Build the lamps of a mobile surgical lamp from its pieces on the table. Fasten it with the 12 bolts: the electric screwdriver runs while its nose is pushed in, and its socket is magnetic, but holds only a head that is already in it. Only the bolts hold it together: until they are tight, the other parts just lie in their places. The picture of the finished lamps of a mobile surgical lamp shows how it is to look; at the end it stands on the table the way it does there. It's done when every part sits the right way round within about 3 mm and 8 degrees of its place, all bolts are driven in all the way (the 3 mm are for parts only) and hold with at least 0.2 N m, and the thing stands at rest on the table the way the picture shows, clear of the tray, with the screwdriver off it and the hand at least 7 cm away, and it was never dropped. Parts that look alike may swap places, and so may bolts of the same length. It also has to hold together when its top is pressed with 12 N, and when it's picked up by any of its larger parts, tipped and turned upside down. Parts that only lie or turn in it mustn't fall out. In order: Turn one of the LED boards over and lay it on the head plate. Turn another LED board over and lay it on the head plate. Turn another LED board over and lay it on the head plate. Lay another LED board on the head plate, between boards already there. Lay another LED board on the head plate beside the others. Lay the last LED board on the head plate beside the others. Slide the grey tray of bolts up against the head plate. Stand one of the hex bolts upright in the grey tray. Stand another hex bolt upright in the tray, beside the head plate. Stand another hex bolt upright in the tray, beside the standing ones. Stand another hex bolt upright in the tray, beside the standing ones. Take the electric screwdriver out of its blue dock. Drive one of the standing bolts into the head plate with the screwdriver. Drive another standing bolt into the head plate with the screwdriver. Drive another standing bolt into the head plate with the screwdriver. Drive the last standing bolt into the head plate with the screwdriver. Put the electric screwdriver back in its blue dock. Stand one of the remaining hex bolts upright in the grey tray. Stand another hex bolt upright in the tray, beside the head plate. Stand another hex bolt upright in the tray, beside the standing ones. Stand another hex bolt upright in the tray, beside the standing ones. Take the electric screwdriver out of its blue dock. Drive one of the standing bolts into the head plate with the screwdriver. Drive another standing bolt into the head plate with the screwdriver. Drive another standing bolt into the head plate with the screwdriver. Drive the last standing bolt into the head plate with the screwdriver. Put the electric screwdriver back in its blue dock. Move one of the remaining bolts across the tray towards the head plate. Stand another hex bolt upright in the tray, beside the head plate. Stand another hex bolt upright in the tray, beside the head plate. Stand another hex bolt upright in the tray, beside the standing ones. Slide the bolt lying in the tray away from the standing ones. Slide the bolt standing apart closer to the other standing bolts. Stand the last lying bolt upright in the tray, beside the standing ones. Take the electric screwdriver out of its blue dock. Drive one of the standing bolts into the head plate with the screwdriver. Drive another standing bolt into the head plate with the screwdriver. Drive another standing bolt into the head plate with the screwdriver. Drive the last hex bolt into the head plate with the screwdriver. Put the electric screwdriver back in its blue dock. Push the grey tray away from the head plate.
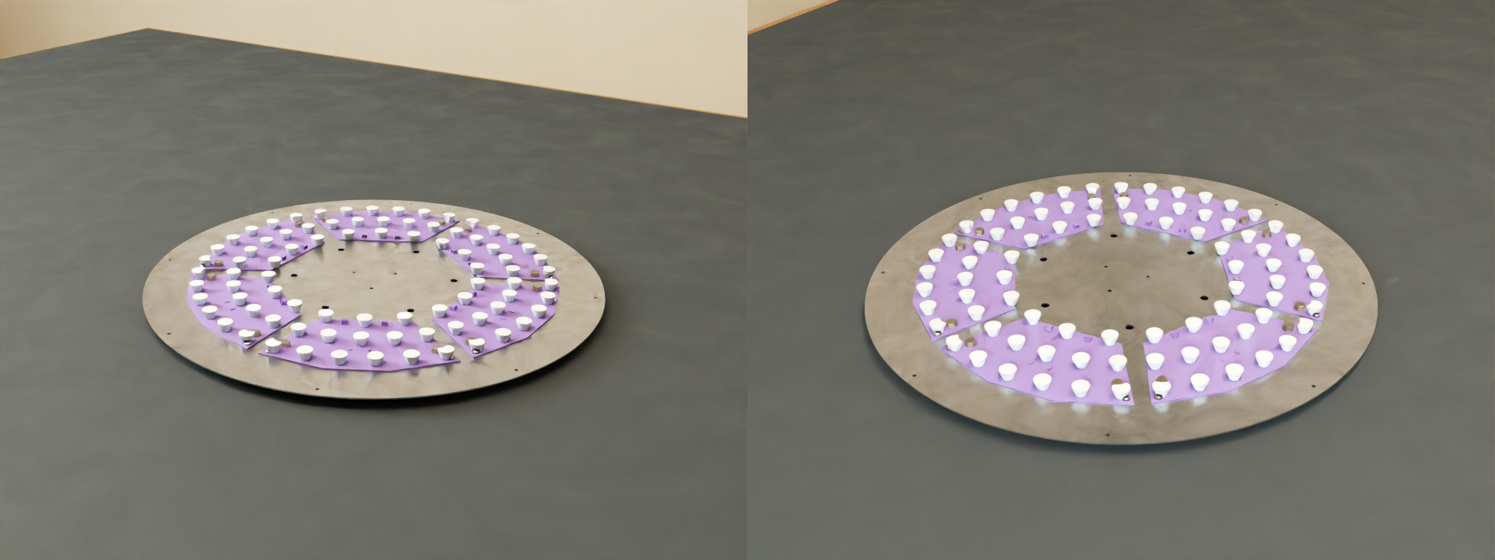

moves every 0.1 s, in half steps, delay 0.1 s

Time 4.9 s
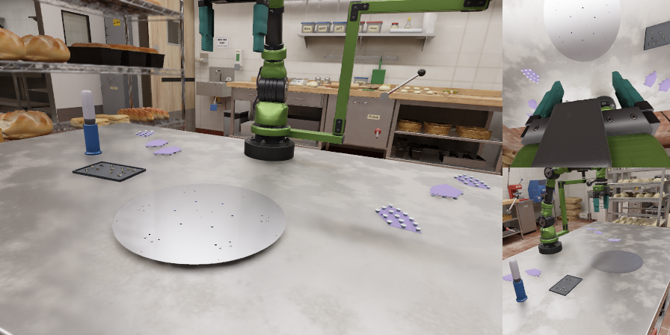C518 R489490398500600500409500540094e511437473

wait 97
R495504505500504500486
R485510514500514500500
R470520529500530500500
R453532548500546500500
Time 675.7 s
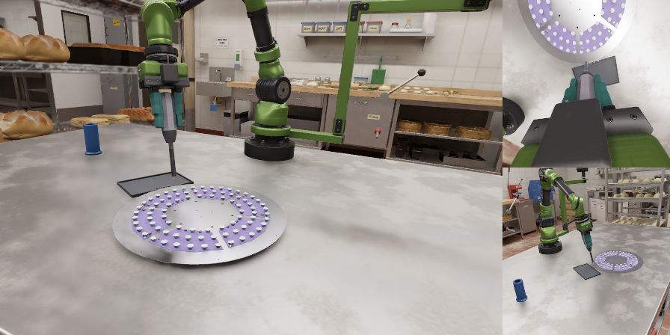C518 R455530413511598483417500444030e495440475

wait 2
R499498498
R504498484501492502500
R507496465503482503500
R511496439505468505500
R516496419504458507500
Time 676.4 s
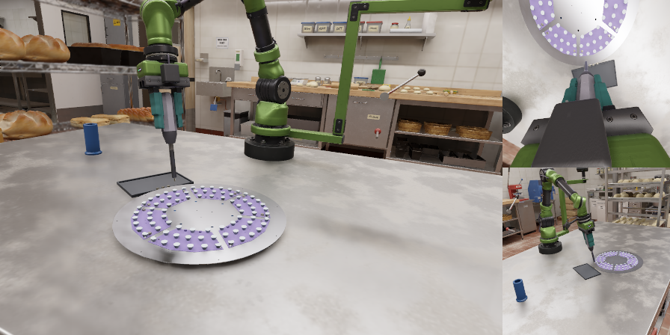C518 R456530409511598485421500439030e494441473

R520496406505452509500
R521494401503450512500
R521494399501450512500
R521492399501450512500
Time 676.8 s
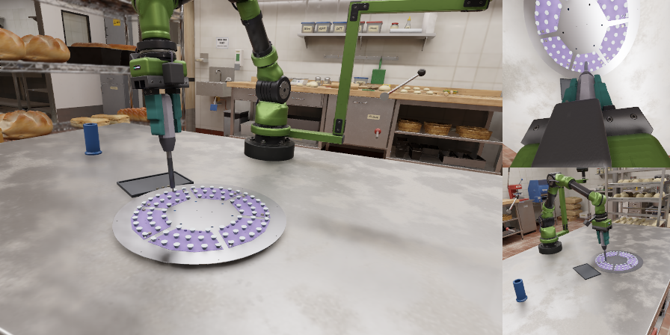C518 R460529390509599492447498415030e490448459

R521492399501448512500
R519494402499448513500
R516496407497452511500
R516496413496458509500
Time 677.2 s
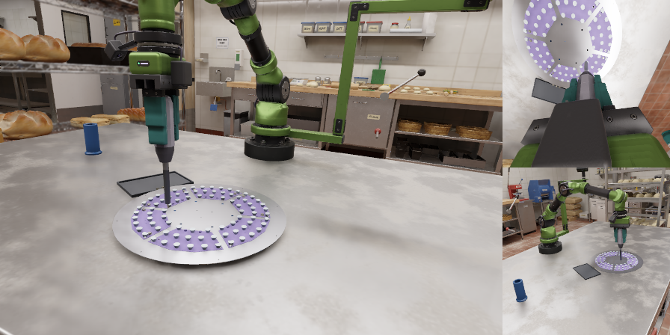C518 R464528368502600496484497401030e489462443

R508506438498472507500
R501518467499484502500
R496514486
R499504496
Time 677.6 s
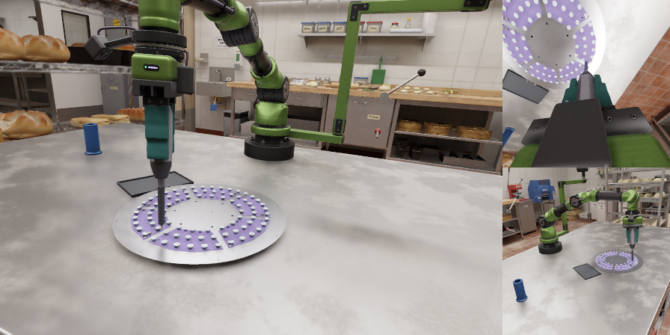C518 R466531355499600495508495400030e491477431

hold
hold
hold
hold
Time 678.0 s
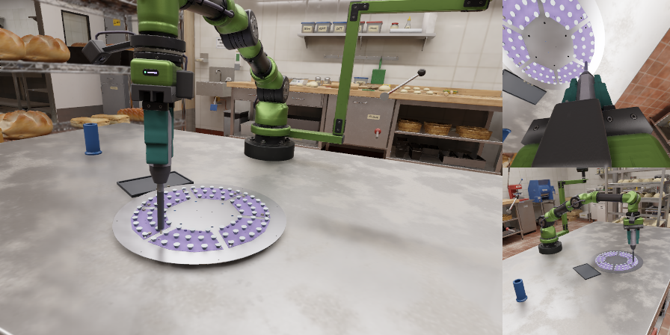C518 R466531354499600495508495400030e491477431

hold
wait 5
R498502501
R496506499
R496510499
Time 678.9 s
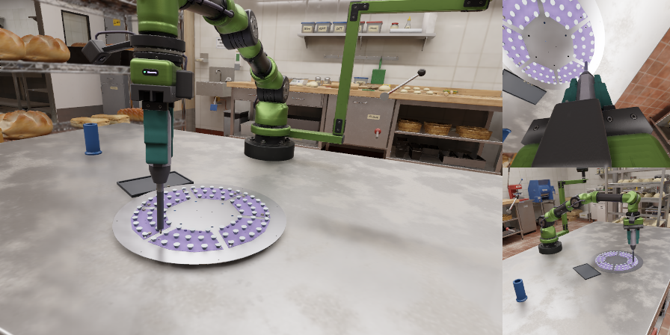C518 R466531354498600495507495400030e491477431

R498508501
R500506500
R500506500
hold
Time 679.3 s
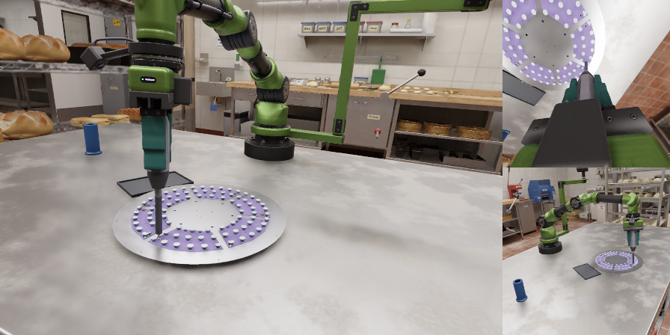C518 R465533354498600495507495400030e490478431

hold
R500500500
R500504500
R502504499
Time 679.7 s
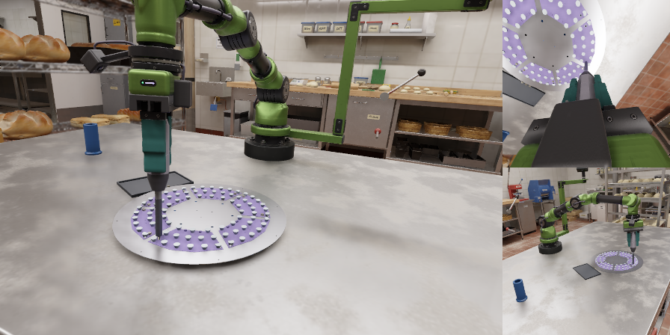C518 R465534354498600495507495400030e490478431

R502504499
hold
R500498500
hold
hold
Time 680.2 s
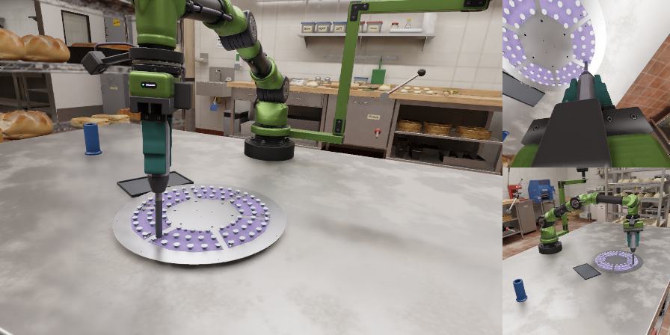C518 R465535354498600495507495400030e490478431

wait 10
R498500499
hold
R499502496
hold
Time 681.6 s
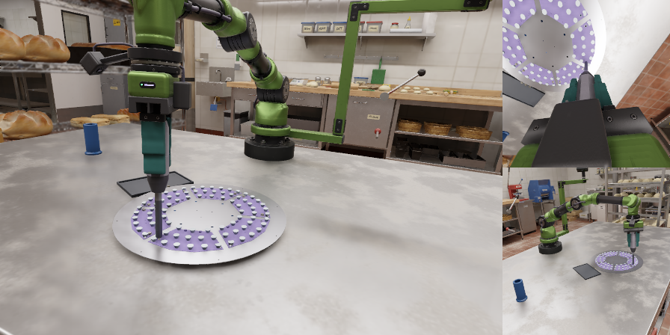C518 R465535354499600495507495400030e490478431

R501502498
R502502499
R502502501
R501502502
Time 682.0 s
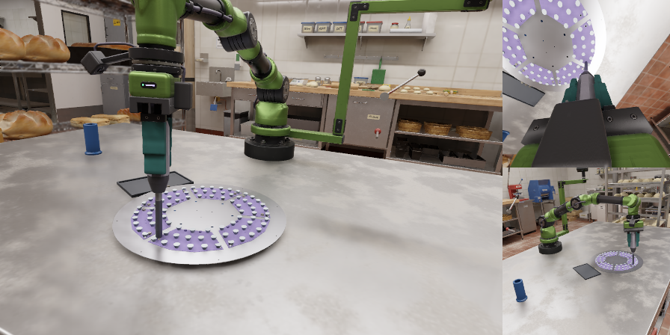C518 R466535354498600495507495400030e491478431

R499500502
R498500501
R498502499
hold
